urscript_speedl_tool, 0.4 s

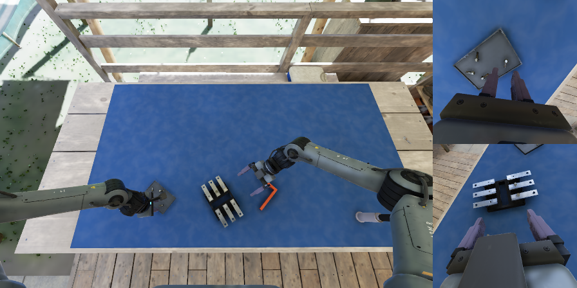R 141 796 126, -64 67 -38, -50 1 86, 94. L -287 849 33, 6 100 0, 15 -1 -99, 30. Base. Head 0 68. Camera 904, 0 93 37, 100 0 0

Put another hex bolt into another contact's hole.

speedl(in_tool([0.000, 0.000, 0.000, 0.00, 0.00, 0.00]), a=5) # right
rq_move(0) # right
speedl(in_tool([-0.009, -0.001, 0.013, 0.03, -0.04, -0.01]), a=5) # left
rq_move(174) # left
set_base([0.000, 0.000, 0.000])
set_head([0.00, 0.00])
